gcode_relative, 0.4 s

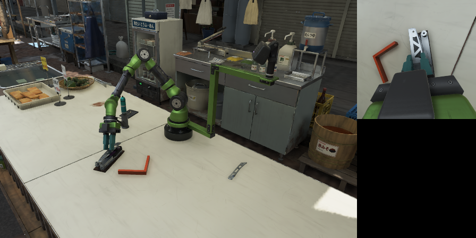R 435 -44 75, 41 42 -81, 46 -86 -21, 23. Camera 954 982 785, -62 -64 -45, -72 69 1

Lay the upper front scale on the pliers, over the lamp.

G91 G1 X0.1 Y0.4 Z-10.2 A0.0 B0.0 C0.0 S16.8
